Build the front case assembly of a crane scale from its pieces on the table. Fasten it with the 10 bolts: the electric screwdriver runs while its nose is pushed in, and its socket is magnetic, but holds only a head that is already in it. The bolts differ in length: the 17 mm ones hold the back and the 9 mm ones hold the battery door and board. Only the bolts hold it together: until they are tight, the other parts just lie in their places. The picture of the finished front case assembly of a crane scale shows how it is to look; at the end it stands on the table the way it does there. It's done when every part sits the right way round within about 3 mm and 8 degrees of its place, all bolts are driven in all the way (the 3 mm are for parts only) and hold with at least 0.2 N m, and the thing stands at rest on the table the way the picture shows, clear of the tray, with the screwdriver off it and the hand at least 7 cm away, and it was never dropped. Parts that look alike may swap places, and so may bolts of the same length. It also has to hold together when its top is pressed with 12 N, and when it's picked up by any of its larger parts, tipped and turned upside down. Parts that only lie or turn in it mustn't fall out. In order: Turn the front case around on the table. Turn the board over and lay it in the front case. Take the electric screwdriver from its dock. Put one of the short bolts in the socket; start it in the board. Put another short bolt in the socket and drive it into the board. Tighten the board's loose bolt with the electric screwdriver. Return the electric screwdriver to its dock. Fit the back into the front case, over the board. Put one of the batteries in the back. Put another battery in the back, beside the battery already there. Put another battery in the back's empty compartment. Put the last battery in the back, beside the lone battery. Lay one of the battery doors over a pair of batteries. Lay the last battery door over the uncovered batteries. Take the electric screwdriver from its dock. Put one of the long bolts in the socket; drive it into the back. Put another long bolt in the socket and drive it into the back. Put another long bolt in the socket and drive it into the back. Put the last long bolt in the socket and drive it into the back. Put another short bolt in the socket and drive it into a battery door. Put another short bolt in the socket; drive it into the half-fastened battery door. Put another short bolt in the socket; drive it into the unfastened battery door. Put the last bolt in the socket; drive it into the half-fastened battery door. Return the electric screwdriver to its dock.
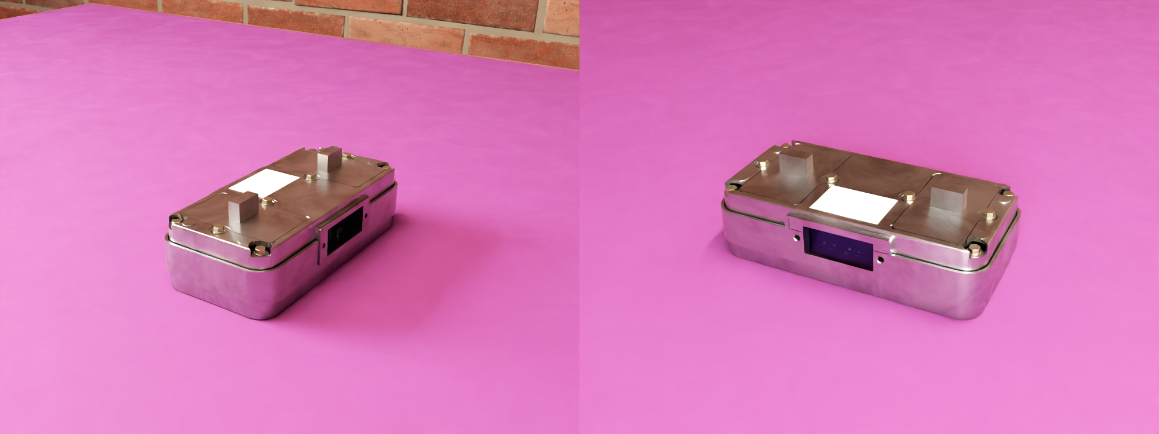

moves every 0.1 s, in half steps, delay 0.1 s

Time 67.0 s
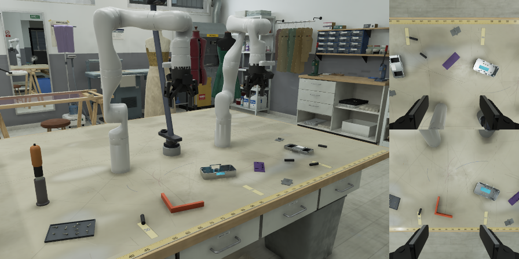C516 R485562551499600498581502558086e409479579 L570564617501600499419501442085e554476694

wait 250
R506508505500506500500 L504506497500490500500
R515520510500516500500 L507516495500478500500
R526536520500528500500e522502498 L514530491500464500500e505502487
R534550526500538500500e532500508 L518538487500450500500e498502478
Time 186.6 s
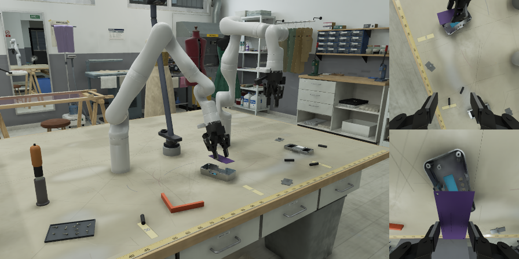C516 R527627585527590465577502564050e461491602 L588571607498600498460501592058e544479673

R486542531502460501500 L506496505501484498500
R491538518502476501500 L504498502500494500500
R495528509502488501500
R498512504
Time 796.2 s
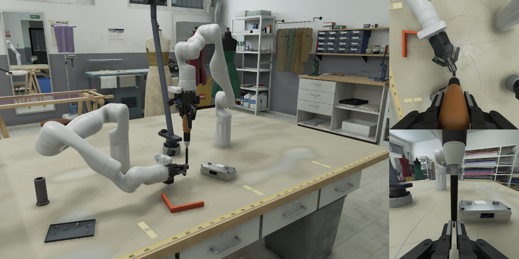C516 R486638578558517580581501442009e374581504 L488589580498600498452501588036e515490653

hold
hold
hold
hold
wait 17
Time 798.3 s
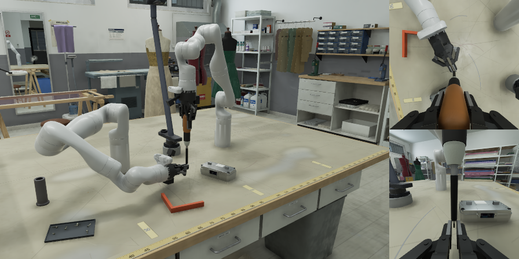C516 R486638578558517580581501442008e374581504 L488589580498600498452501588036e515490653

hold
hold
hold
hold
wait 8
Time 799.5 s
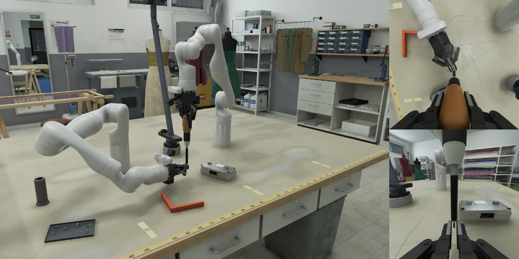C516 R486638578558517580581501442008e374581504 L488589580498600498452501588036e515490653

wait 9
L502498501
L507494508
L514486516
L533484515
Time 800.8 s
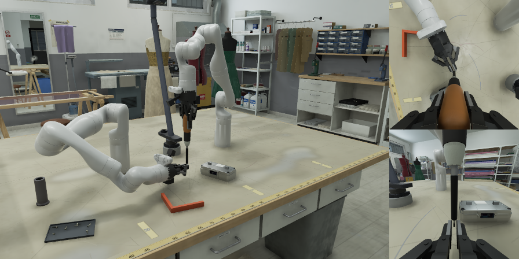C516 R486638578558517580581501442008e374581504 L489589581498600498452501588036e516489655

L554488505501500498500
L575492489501500498500
L583496478
R510498498496500503500 L593496469500502500500
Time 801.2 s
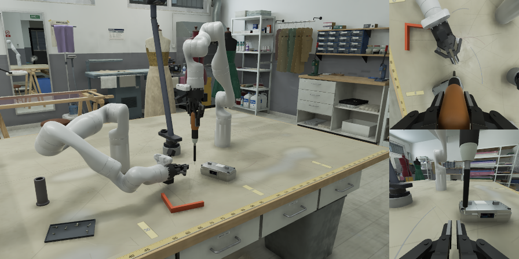C516 R486638578558517580581501442008e374581504 L501587581499600498452501588036e521487656

R522494496493500505500 L593496469
R539488495489500508500 L591498468
R552484491485500512500 L588500469
R566482489479500514500 L582502473
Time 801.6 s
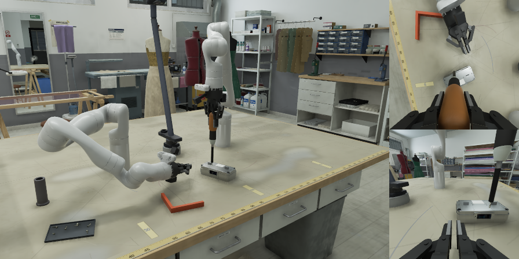C516 R492637577557524579581501442008e383571502 L521587574499600498453501588036e528489651

R579480491476500517500 L570500478498502499500
R585484501474500520500 L545510487
R582492511472500519500 L519518494
R569502522476502517500 L503518499
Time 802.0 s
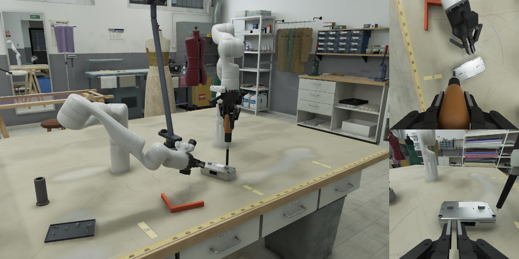C516 R509633576551545573581502442008e407548504 L534588570499600498454501589036e532490648

R555508528480502512500
R535514525487502507500
R519518516494502503500
R506516505
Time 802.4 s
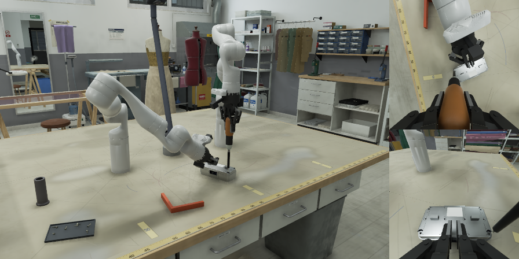C516 R519635581547558566581501441008e422540509 L534590570499600498454502589036e532490648

R501506503500500500500
R498502499
hold
hold
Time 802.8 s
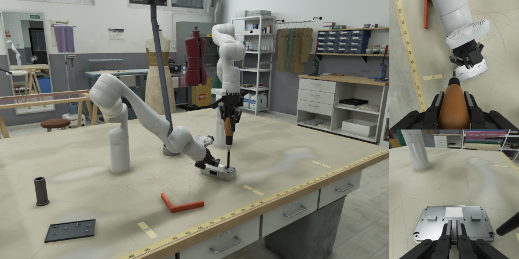C516 R519636581547558566581501441008e422541509 L534590570499600498454502589036e532490648

R500500500
hold
hold
hold
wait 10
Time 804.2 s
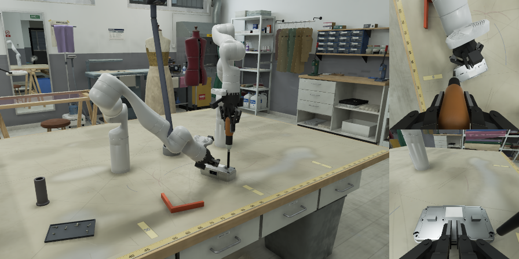C516 R519636581548558566581501441008e422541509 L534590570499600498454502589036e532490648

hold
hold
hold
hold
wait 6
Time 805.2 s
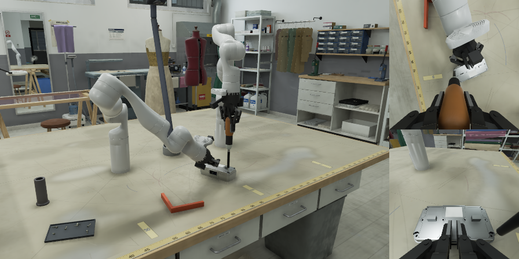C516 R519636581548558566581501441008e422541509 L534590570499600498454502589036e532490648

hold
hold
hold
hold
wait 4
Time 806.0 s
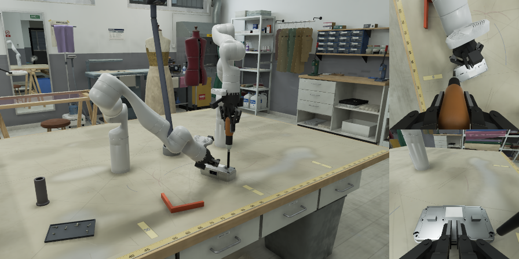C516 R519636581548558566581501441008e422541509 L534590570499600498454502589036e532490648

hold
hold
hold
hold
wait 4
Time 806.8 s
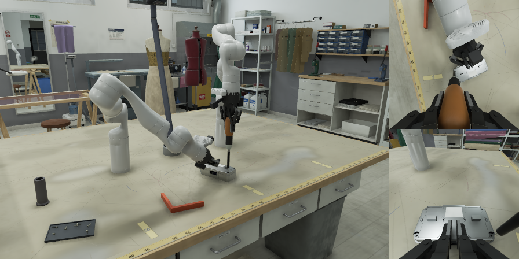C516 R519636581548558566581501441008e422541509 L534590570499600498454502589036e532490648

hold
hold
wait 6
L500498504
L500498509497500501500
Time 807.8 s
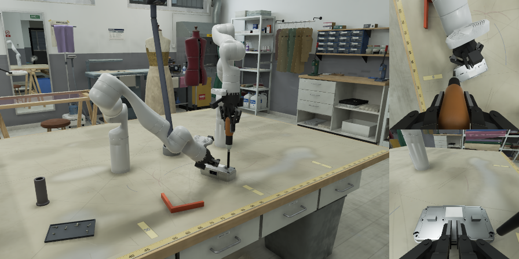C516 R519636581548558566581501441008e422541509 L534590570499600498454502589036e532490648

L501504507
L501510503
L500510500
L500502500
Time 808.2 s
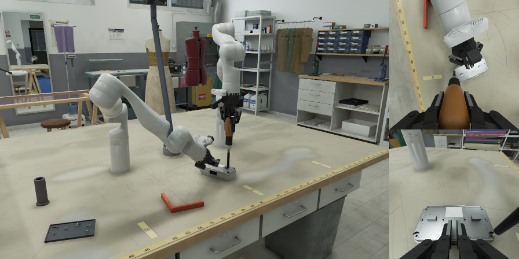C516 R519636581548558566581501441008e422541509 L534592572499600497454503589036e532489649

hold
hold
hold
hold
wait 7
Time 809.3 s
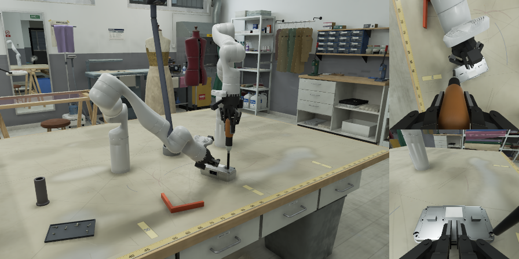C516 R519636581548558566581501441008e422541509 L534592572499600497454503589036e532489649

hold
L499498497501500498500
L498500495503500499500
L497502496
L501504498
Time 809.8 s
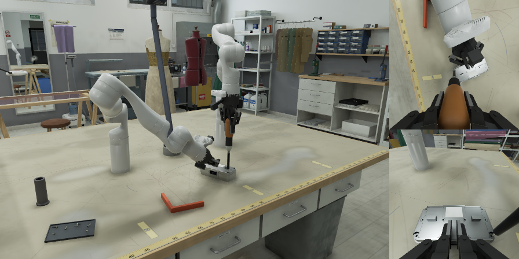C516 R519636581548558566581501441008e422541509 L534592571499600497454502589036e531490648

L502504501
L500504500
hold
L500498500
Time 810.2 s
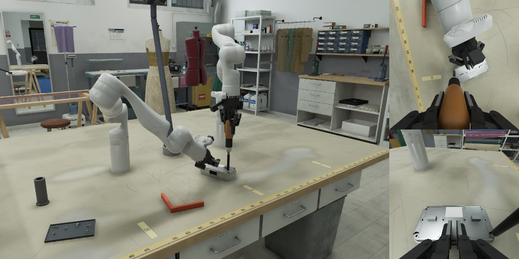C516 R519636581548558566581501441008e422541509 L534594571499600498454502589036e531490647

hold
hold
hold
hold
hold
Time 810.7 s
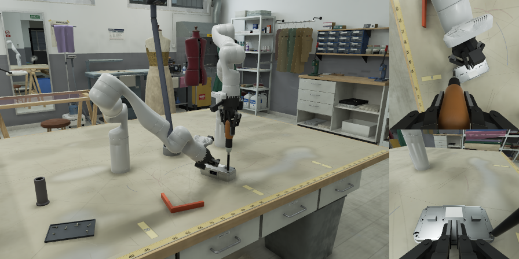C516 R519636581548558566581501441008e422541509 L534594571499600498454502589036e531490647

hold
hold
hold
hold
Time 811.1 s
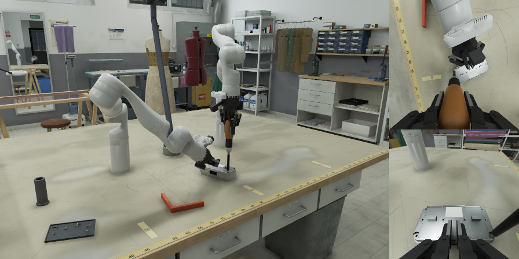C516 R519636581548558566581501441008e422541509 L534594571499600498454502589036e531490647

hold
hold
hold
hold
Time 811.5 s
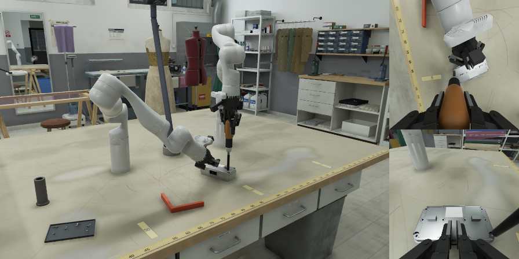C516 R519636581548558566581501441008e422541509 L534594571499600498454502589036e531490647

hold
hold
hold
hold
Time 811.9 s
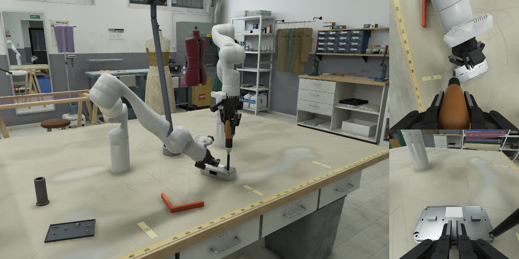C516 R519636581548558566581501441008e422541509 L534594571499600498454502589036e531490647

hold
hold
hold
hold
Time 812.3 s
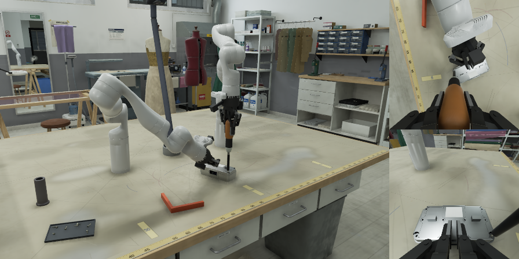C516 R519636581548558566581501441008e422541509 L534594571499600498454502589036e531490647

hold
hold
L500500500
L500504500
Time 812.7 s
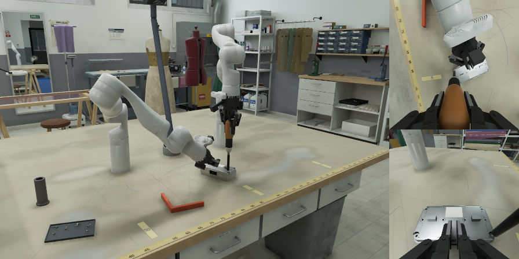C516 R519636581548558566581501441008e422541509 L534594571499600498454502589036e531490647

L500506500
L500506500
L500504500
L500504500
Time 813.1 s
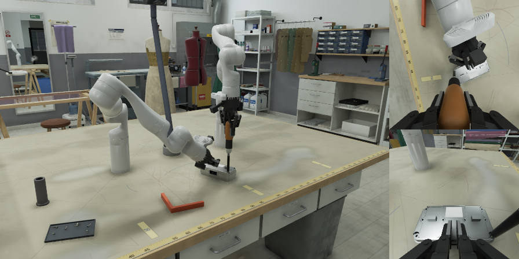C516 R519636581548558566581501441008e422541509 L534595571499600498454502589036e531490647

L499506502
L499510502
L499516502
L500516500
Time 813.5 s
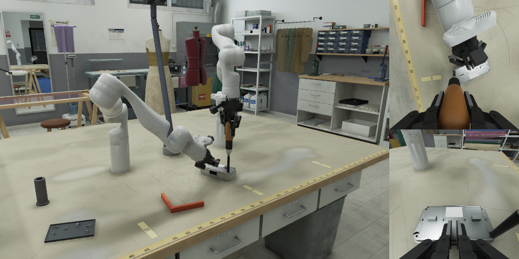C516 R519636581548558566581501441008e422541509 L534596571499600497454502589036e531490647

L500516500
hold
hold
hold
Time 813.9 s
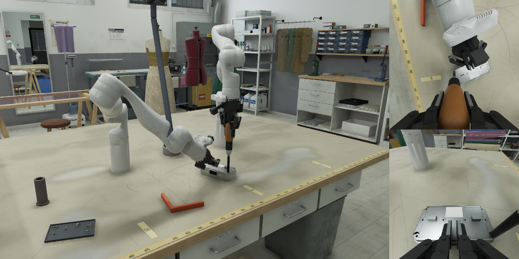C516 R519636581548558566581501441008e422541509 L534597571499600498454502589036e531491646

hold
hold
hold
L499514502
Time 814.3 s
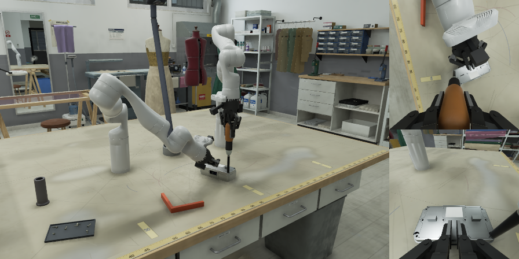C516 R519636581548558566581501441008e422541509 L534597571499600498454502589036e531491646

hold
hold
hold
hold
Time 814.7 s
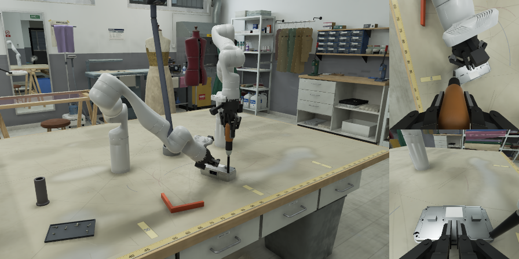C516 R519636581548558566581501441008e422541509 L534597571499600498454502589036e531491646

R500502500
R500504500
R500506500
R500508500
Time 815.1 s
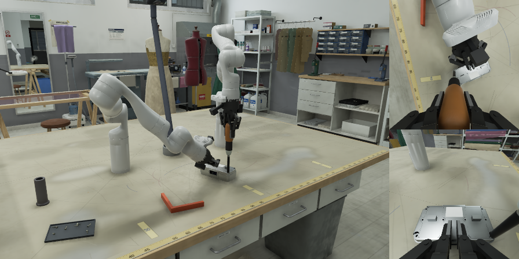C516 R519637581547558566581501441008e422542508 L534597571499600498454502589036e531491646

R500510500
R500510500
R500512500
R500514500
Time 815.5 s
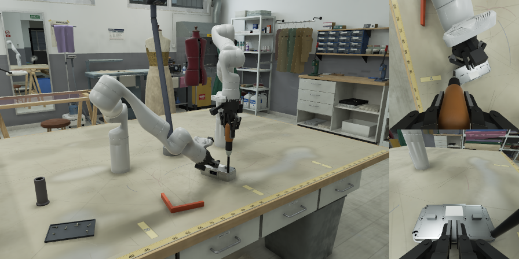C516 R519638581548558566581501441008e422543508 L534597571499600498454502589036e531491646

L500512500
hold
hold
hold
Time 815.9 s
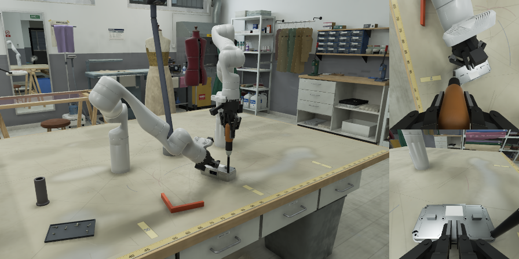C516 R519638581548557567581501441008e422543508 L534597571499600498454502589036e531491646

L499512502
hold
hold
hold
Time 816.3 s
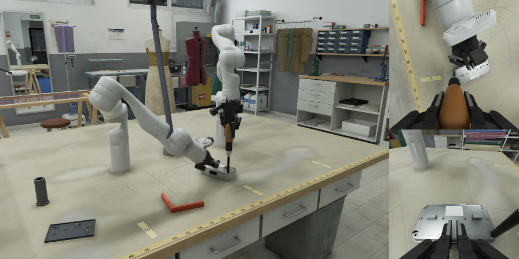C516 R519638581548558566581501441008e422543508 L534598571499600498454502589036e531491646

hold
hold
hold
hold
